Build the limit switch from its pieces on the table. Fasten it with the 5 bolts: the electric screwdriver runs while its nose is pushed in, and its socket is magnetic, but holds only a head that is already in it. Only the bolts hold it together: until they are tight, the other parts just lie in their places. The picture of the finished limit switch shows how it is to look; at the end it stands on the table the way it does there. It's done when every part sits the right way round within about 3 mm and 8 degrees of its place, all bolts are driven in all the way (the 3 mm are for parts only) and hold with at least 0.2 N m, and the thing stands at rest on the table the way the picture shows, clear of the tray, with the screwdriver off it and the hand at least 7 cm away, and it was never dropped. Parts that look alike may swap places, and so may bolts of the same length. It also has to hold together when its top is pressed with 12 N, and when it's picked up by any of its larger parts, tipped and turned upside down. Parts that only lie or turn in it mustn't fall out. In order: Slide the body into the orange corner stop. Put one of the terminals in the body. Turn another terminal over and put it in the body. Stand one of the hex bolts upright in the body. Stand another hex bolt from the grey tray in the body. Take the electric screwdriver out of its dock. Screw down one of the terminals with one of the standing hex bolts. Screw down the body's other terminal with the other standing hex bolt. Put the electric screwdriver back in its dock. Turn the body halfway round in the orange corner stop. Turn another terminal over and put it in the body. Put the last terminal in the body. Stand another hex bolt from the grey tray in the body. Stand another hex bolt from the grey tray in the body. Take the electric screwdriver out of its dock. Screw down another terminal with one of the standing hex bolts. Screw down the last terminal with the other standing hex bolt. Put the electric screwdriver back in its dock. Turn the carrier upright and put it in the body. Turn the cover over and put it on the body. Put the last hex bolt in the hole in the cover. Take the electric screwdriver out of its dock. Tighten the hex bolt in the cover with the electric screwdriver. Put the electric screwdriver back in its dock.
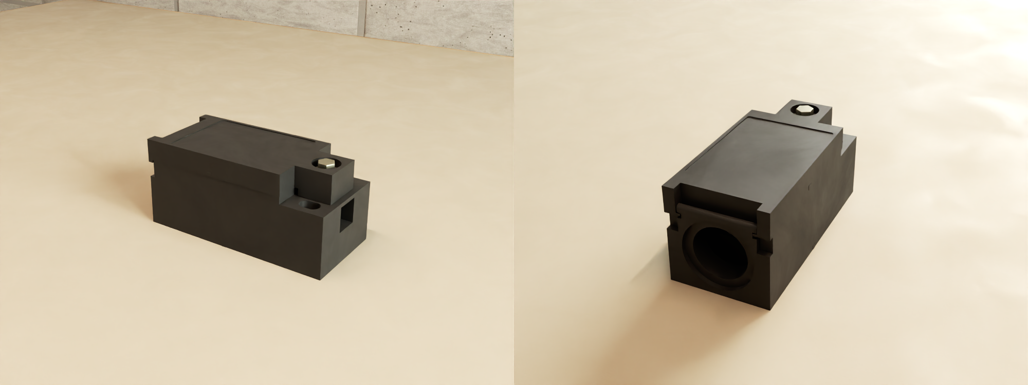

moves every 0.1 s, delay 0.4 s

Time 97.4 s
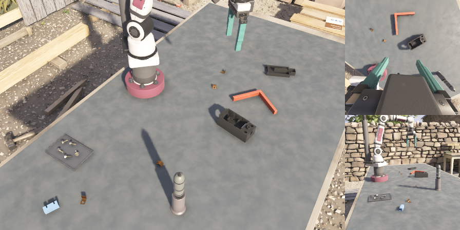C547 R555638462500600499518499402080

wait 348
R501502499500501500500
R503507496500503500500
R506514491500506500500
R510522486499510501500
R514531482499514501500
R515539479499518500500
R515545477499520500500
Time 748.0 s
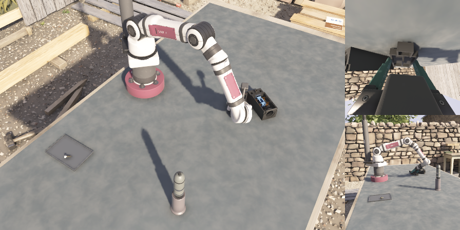C547 R572713468516558580405488528061

R494485501499499503500
R487481504498497508500
R477479508494495515500
R469480510490493521500
R461485506484491527500
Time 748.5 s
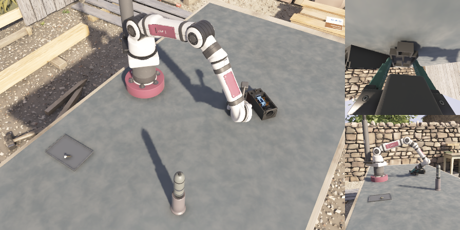C547 R571711468516558580405488528060

R458489498479491530500
R463493488473492529500
R471497478469494527500
R481500469465495523500
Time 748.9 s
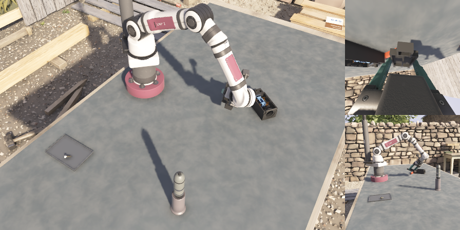C547 R563703471500567575407472525060

R492501462463496518500
R505501457461496512500
R517501455459496507500
R529501455459496502500
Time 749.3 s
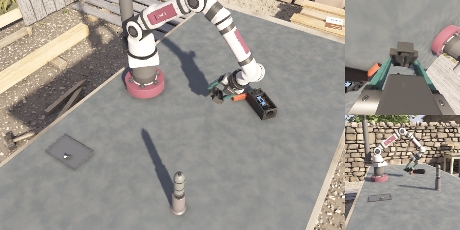C547 R547700467464582545421447532060

R537503459462496498500
R539505467467495494500
R537505476473495493500
R529504484481496493500
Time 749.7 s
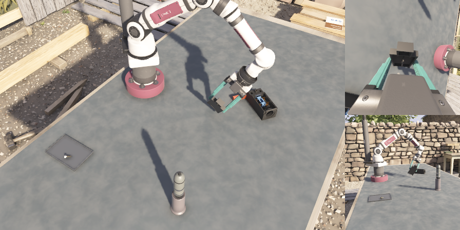C547 R548700449446584496429457556060

R519504490489497495500
R510503496
R504501499
hold
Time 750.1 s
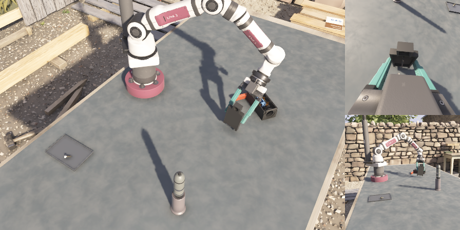C547 R563701435451575456425490565060

hold
hold
hold
hold
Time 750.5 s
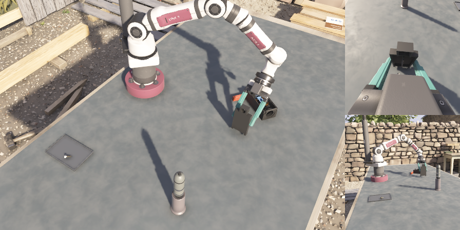C547 R568702433456573447423499564060

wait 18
R500502500499500500500
R501504501
R501505501
R501504500
R500503500
R500502500
R501502500
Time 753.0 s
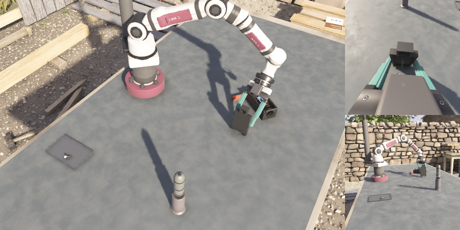C547 R568704433456572447423500564060

R501502500
R500503500
R500504500500500499500
R500500500
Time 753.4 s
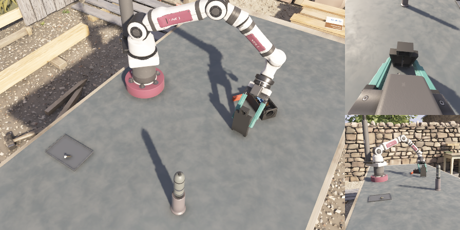C547 R569705433456572447423500564060

hold
hold
hold
hold
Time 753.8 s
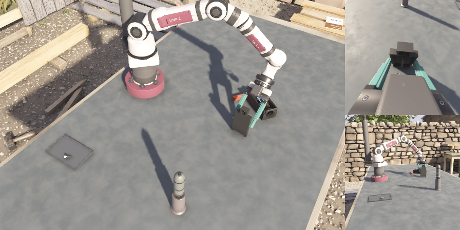C547 R569705433455572446423500564060

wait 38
R500500500500500500520
hold
hold
hold
hold
R500500499501500499500
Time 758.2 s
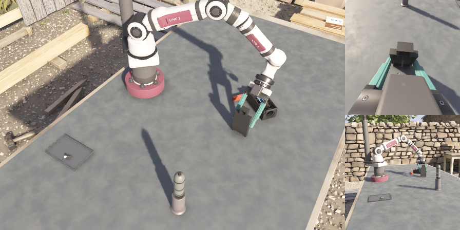C547 R569705433456572447423500564060

R500500499503500498500
R500500500506500496500
R499500500508500493500
R498500500511500491500
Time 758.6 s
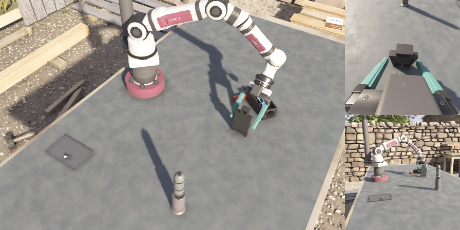C547 R569705433456572447423500564080

R499499499514500489500
R500499499515501488500
R499499499515501488500
R499500500516500488500
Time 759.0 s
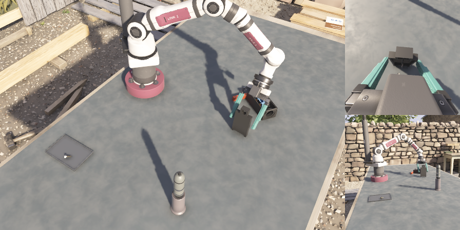C547 R568705433462580454423500564080

R499500500516500488500
R498499499515500488500
R499499499515500488500
R499500499515500488500
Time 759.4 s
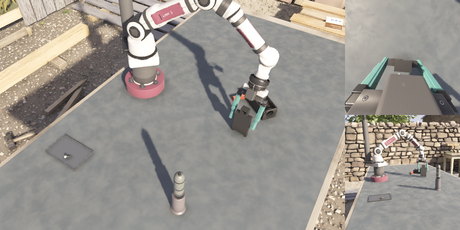C547 R568705432477593473423499564080

R499500499515500488500
R499500499515501488500
R499500499515501488500
R499500499515500488500
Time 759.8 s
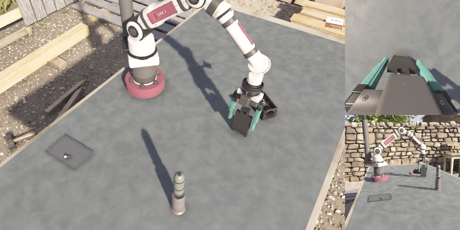C547 R568705432494600495423499564080

R500499499515500488500
R500499499515500487500
R500500499515500487500
R499500499515500487500
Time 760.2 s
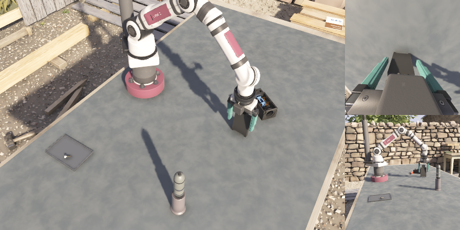C547 R567705432512598516423499564080

R499500499515500488500
R499500499515500488500
R499499499514500487500
R499499499513500488500
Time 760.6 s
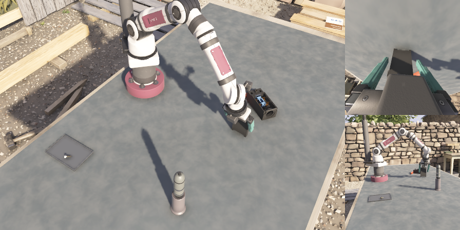C547 R567705431529588537423498564080

R499499499512500490500
R500499499510500492500
R500499500506501494500
R500500500503501497500
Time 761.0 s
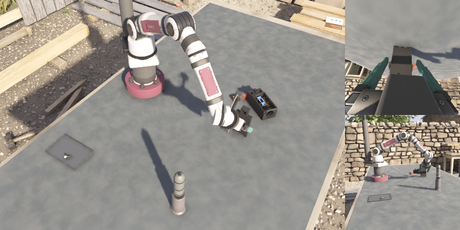C547 R567704431543572554423499563080

hold
R500500500
hold
hold
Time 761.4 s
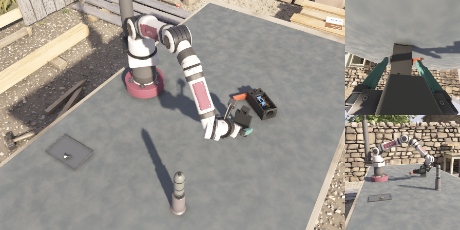C547 R567704431550561562423500563080

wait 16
R502501501
R505503505501499499500
R508504507
R506503505
hold
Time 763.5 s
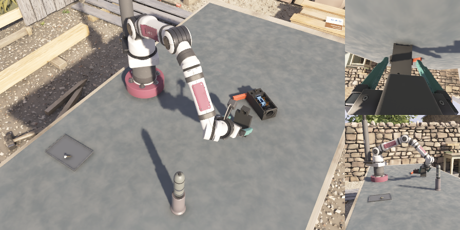C547 R567704431551560562423499564080

hold
hold
hold
hold
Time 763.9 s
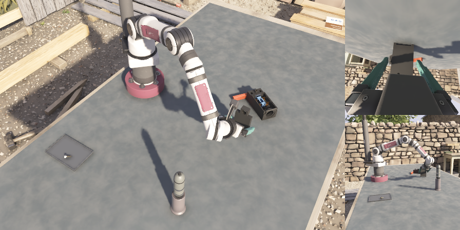C547 R569705433551559563422499563080

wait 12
R500500500500500500460
R500500500500500500460
R500500500500500500460
R500500500500500500460
R500500500500500500460
R500500500500500500490
R500500500500500500490
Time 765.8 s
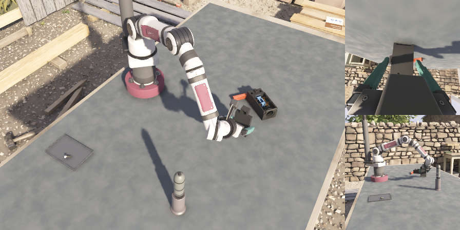C547 R569705433551559563422500563069

R500498500500500500490
R499494500
R497491505500499503500
R494488512499496506500
R489489522496492512500
R481492531493489518500
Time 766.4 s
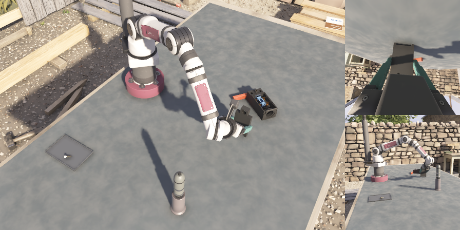C547 R569705433551559563422500563060

R474495533488486522500
R467497530484483524500
R467498521479481524500
R470498511475481522500
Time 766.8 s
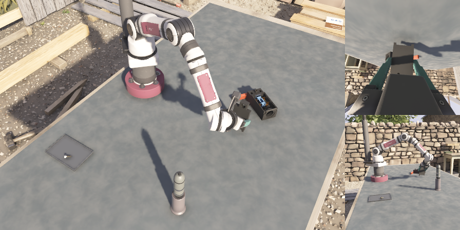C547 R566701438542565563420494559060

R479496501472481518500
R488494492469481513500
R501493488468480508500
R514492486468478504500
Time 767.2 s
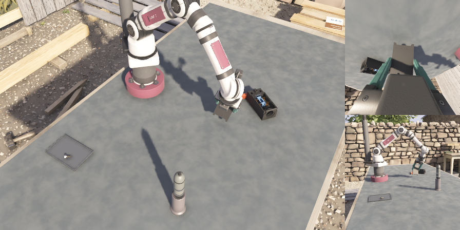C547 R554700450505586551413479544060

R528492490469476499500
R539493496472475494500
R547495505477474491500
R551498515482474490500
